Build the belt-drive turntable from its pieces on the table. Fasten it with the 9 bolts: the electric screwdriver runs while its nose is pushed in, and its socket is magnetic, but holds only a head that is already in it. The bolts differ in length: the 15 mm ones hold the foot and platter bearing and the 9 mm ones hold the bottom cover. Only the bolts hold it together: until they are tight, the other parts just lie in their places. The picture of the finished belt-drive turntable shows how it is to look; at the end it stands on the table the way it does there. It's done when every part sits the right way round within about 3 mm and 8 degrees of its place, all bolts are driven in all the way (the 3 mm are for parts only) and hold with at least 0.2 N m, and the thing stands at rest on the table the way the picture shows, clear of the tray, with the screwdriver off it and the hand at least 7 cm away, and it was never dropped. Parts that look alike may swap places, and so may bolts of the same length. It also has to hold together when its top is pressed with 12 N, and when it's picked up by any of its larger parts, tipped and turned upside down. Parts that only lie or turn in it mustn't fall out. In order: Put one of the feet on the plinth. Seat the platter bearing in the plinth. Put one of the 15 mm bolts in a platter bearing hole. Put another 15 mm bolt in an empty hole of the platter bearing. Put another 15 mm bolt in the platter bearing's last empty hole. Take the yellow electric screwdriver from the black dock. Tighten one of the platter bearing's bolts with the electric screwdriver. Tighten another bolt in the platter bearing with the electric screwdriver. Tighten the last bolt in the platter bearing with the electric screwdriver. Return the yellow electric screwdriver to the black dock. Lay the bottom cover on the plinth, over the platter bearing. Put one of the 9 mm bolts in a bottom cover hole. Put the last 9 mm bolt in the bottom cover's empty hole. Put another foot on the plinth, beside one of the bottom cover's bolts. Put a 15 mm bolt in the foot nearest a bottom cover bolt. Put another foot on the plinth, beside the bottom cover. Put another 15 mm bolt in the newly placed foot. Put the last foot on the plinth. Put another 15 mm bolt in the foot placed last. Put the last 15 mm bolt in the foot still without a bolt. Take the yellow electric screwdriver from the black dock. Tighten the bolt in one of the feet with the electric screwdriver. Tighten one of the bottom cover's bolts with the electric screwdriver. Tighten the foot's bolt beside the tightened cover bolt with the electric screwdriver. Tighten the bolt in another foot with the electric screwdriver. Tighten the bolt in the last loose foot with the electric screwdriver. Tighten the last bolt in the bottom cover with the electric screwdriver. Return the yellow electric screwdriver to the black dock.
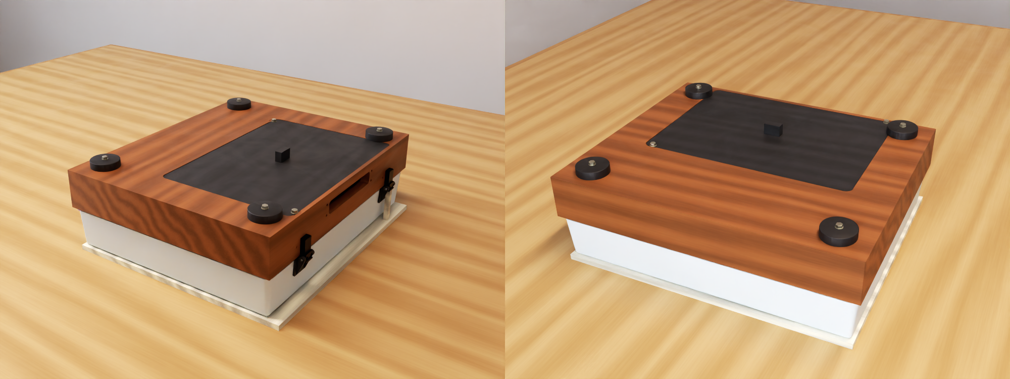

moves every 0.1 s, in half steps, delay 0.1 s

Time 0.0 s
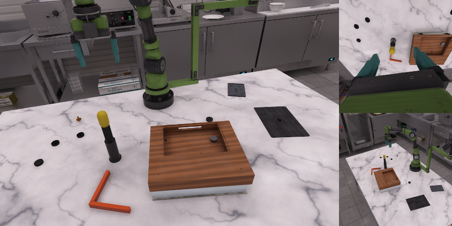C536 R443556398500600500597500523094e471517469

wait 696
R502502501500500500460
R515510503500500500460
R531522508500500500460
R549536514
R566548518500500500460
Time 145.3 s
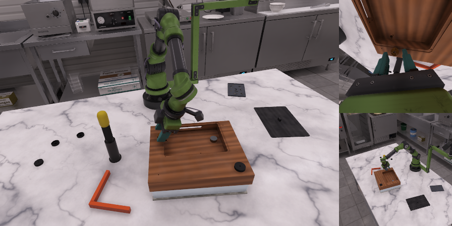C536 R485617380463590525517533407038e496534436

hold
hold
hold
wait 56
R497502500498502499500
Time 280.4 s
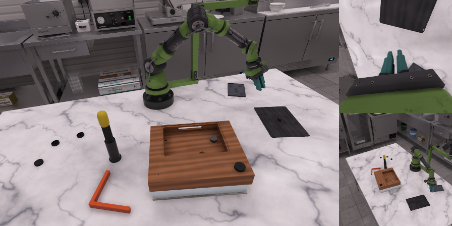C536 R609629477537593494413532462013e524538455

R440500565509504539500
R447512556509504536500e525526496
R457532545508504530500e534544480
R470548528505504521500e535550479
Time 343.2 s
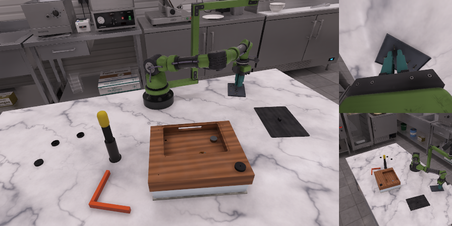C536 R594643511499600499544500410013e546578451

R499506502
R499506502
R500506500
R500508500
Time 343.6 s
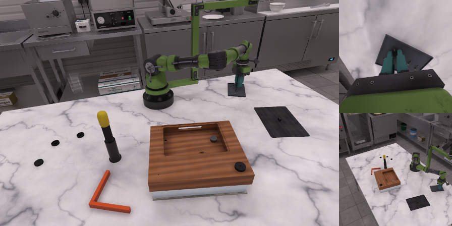C536 R594644512499600499540500408013e546578451

R500508500500502500500
R500506500
R500504500
hold
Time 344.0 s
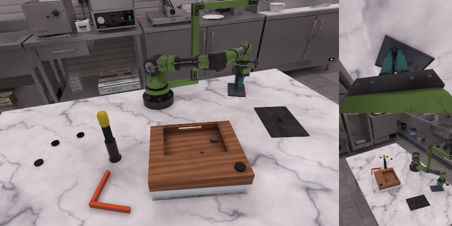C536 R594646512499600499539500408013e546579451

R500504500500500500495
hold
R500504500500500500495
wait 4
R500504500499500502497
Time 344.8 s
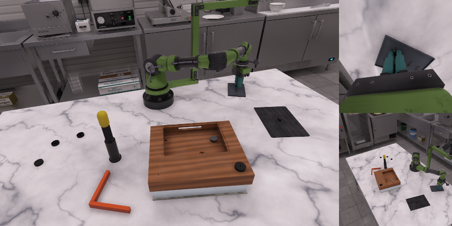C536 R594646512499600499539500408007e546579451

hold
hold
hold
hold
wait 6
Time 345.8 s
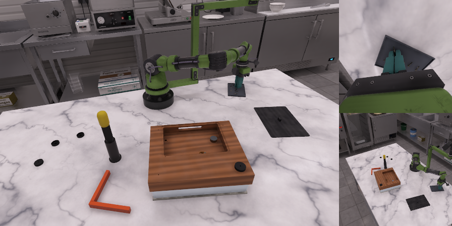C536 R594646512498600499539500408006e546579452

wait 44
R498494499
R500476497
R499458484500498500500e489480487
R495448462500492500500
R490448436500486500500
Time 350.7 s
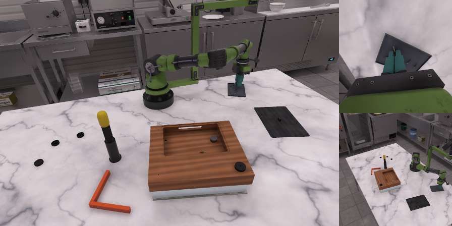C536 R593641510498600499540500408006e545576451

R484454414500480500500e455484435
R481462400500474500500
R482470395499472502500
R485474395498472503500e452500443
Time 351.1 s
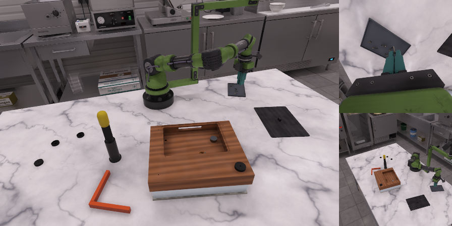C536 R590631494499600499552500415006e537573438

R484478397495474506500
R484480397491476513500e466496468
R485480395484478518500
R486480396479478519500e486478495
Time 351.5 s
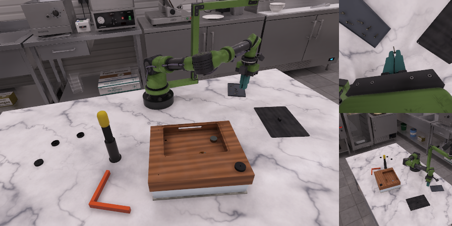C536 R587627474496600496566500425006e527572428

R485480398475478521500
R483480401474478523500e492478504
R483482404472478522500
R485484402471480519500e491472506
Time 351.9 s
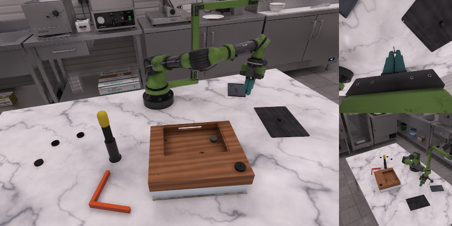C536 R584622450482596477579500439006e524567428

R486484401470480518500
R486484401470484518500e489474505
R483484398470488518500
R481484397471492516500e489482502
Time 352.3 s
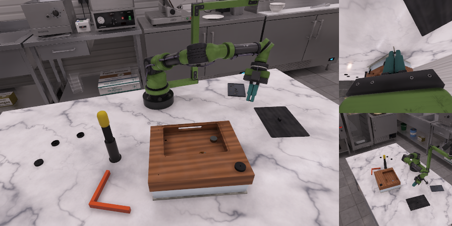C536 R580619429475585455587500451006e522562428

R480486394469494515500
R482484395469498515500
R483484398469500515500
R481486400469500515500e501508496
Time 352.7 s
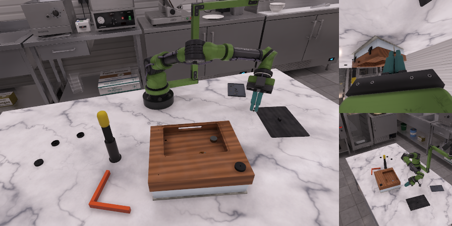C536 R576616406468570436589500454006e520560428

R479490400468500516500
R476490401468498516500
R471490400468498516500e488532476
R466488401467500515500
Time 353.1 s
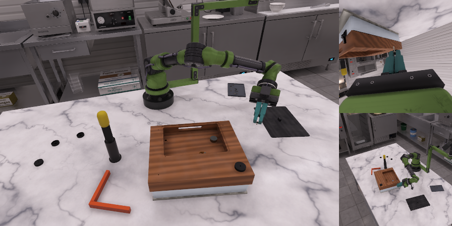C536 R572613385460550423589500454006e520563426

R461490405467500515500e480534473
R455492408468500516500
R450492412471498513500
R444492417477498511500e460520471
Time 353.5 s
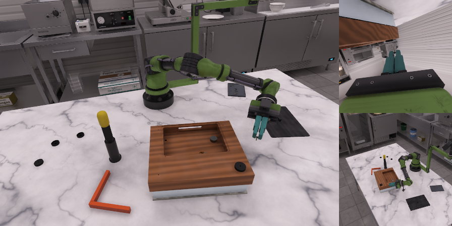C536 R563611364455525414589500454006e516570420

R440496426487500508500
R444500442493500502500
R453502459
R467508474
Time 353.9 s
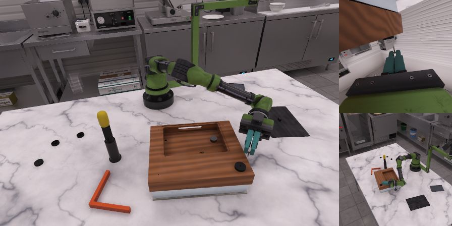C536 R551610348455512412589500454006e507573415

R484512488
R495512496
R500508500
hold
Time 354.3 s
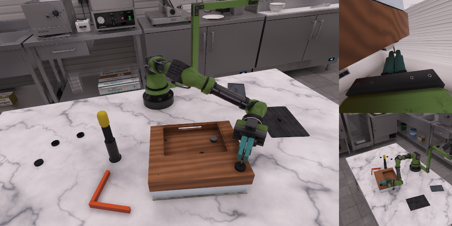C536 R547612345455512412589500454006e504573413

hold
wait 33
R498502499
R498506499
R497508498
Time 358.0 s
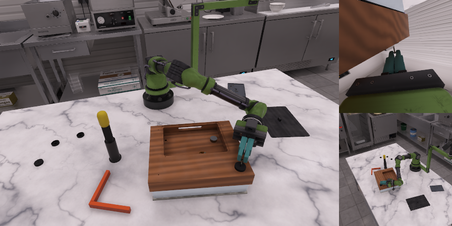C536 R547612345455512412589499454006e504573413

R498508499
R498506499
R500506500e495508496
hold
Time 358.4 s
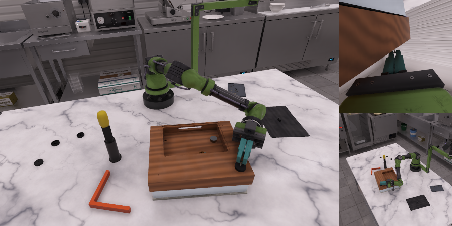C536 R546614344455512412589499454006e504574413

R500504500
hold
hold
hold
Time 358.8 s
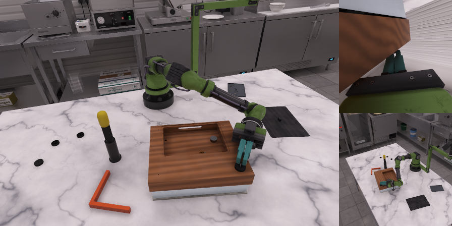C536 R546614344455512412589500454006e504575413

hold
hold
hold
hold
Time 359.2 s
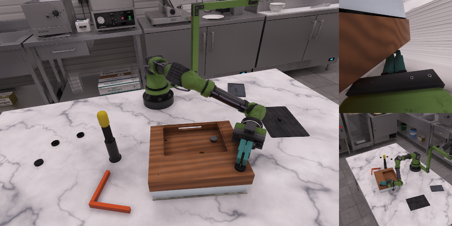C536 R546614344455512412589500454006e504575413

hold
hold
hold
hold
hold
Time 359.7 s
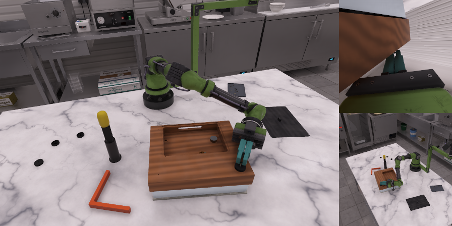C536 R546614344455512412589500454006e504575413

hold
R500504500
R502508501
R502508501498500499512
hold
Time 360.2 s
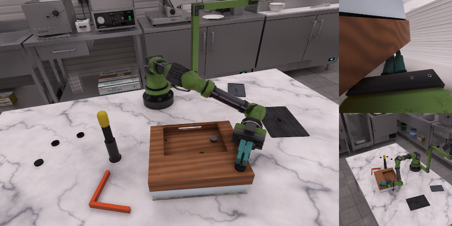C536 R546615345455512412589499454006e504575413

hold
hold
hold
hold
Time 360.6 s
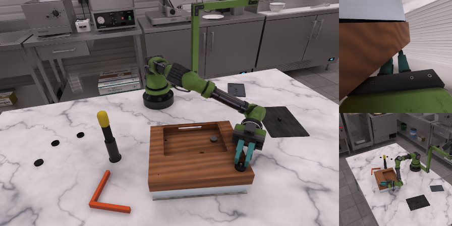C536 R546616345455512412589499454018e504576413

hold
hold
hold
hold
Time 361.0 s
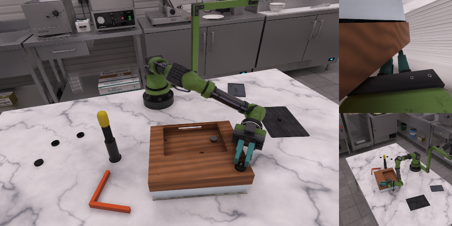C536 R546616345455512412589499454018e504576413

hold
hold
hold
hold
hold
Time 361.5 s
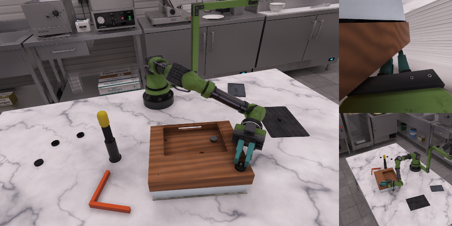C536 R546616345455512412589499454018e504576413

hold
hold
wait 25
R500498500503500500500
R500492500507500498500
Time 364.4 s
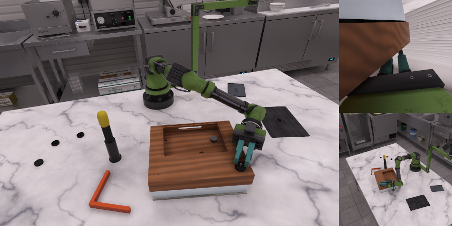C536 R546616345455512412589499454018e504576413

R499488502512500494500
R495490504520500490500
R494494505528500486500
R494496508532500484500
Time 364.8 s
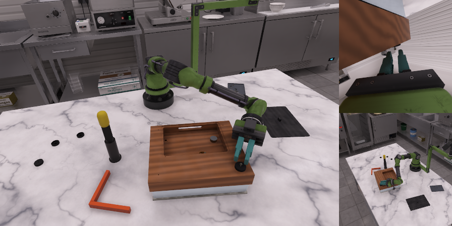C536 R546614345456522413589499454018e502572413

R496498509533500485500
R496500509533504485500e475490497
R496500509533510482500
R494502508530518482500
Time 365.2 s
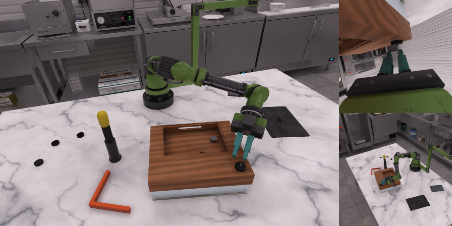C536 R545613347459550423588500453018e496568412

R496500509527522483500
R497500508525526483500
R497500508523530482500
R497502508521530481500
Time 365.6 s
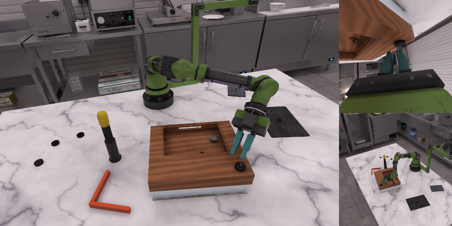C536 R544613349455569443579499438018e498568413

R494502508523530479500
R494500508521532478500
R495500506519534477500
R495502506518532476500
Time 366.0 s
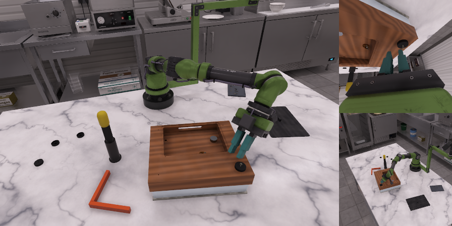C536 R543614350456582462564499423018e503569414

R495504506516532475500
R495504506514534473500
R497502508513534472500
R497502508511534471500
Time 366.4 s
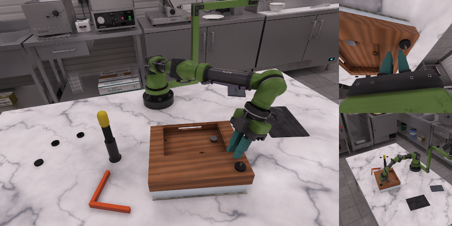C536 R542614352468594485541499409018e506571415

R496502505511536468500
R500502503509536467500
R502502501505538469500e449500485
R504502498502542470500
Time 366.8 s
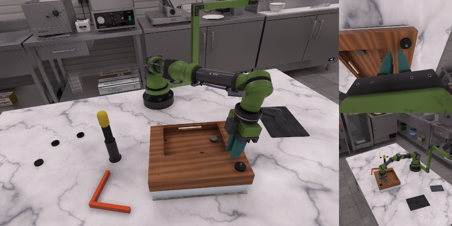C536 R542615353488599498515500401018e500570413

R505502494500548473500
R507500490499558482500
R508500489499566492500
R509500487498572496500e514506501
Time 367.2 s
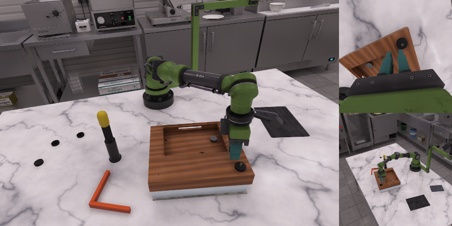C536 R543615352504600499476500403018e491569410

R511500488498574499500
R508502489500572500500e526512502
R507500488500568500500
R503504490500560500500
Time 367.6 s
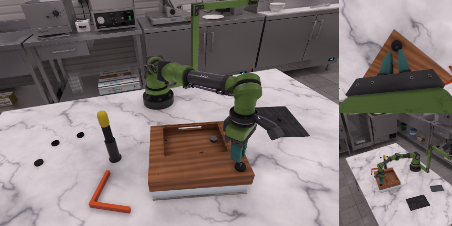C536 R545615349504600496435500424018e495571411

R503504492500546500500
R501508496499528502500
R501510498499512502500
R498506499500504500500
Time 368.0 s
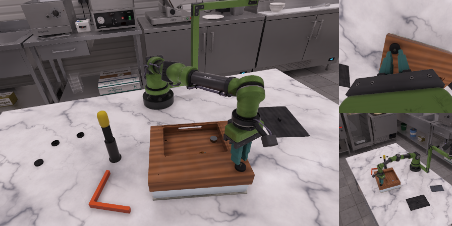C536 R546616348502600496413500450018e499572412

hold
hold
hold
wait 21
R502504501
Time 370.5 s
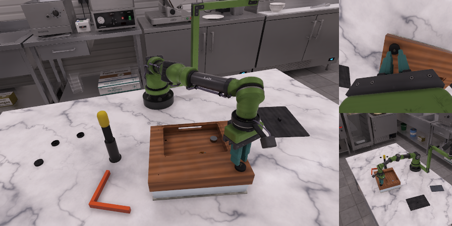C536 R545617348502600496412500452018e499572412

R502508501
R502510501
R500508500
hold
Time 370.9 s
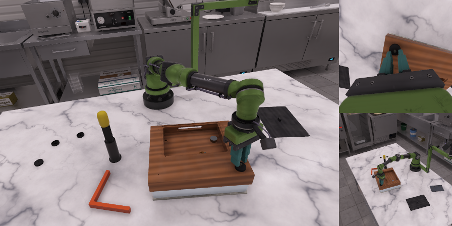C536 R546618348502600496412500452018e498572411

hold
R500500500500500500493
hold
hold
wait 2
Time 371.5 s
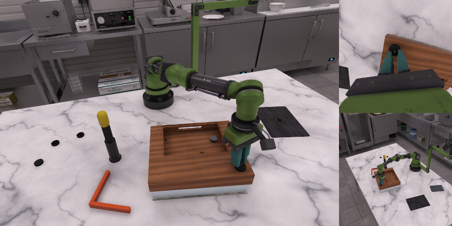C536 R545619348502600496412500452011e498572411

R500500500500500500496
hold
R500500500500500500497
hold
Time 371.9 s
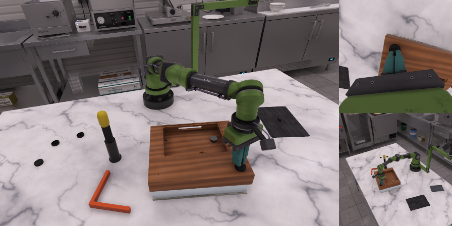C536 R545619348502600496412500452006e498572411

hold
hold
hold
hold
